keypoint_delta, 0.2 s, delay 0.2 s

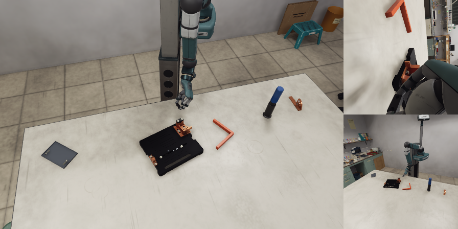R 47 990 905, -54 80 -26, 43 0 -90, 19, tips 15 23 124, 15 69 125, 7 45 63. Base. Camera 1047, 0 76 65, 100 0 0

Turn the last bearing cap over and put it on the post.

R493481488525514491507510517t500507499i501494499m500499501 B500500500
